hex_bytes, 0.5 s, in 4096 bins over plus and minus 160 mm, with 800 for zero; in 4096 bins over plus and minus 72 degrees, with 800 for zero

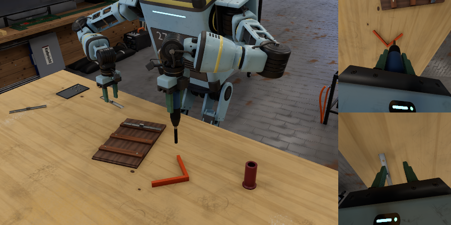R -297 773 1505, 0 100 0, -66 0 -75, 46. L 1 577 1046, 0 100 0, 63 0 77, 35. Base. Camera 836, -2 50 87, 100 3 0

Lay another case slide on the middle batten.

5E66099018037FA866959800800800800800800FF1800800800
